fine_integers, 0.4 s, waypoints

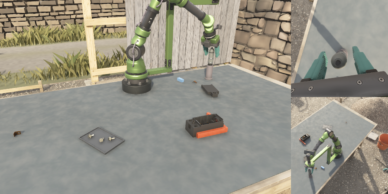R 34 477 161, -20 40 -90, 90 44 0, 60. Camera 1104 -386 493, -84 33 -43, 37 93 -1
3423,47738,16077,-14472,-23186,-3334,6000

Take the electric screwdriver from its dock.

3389,47795,16173,-14476,-23186,-3333,2000
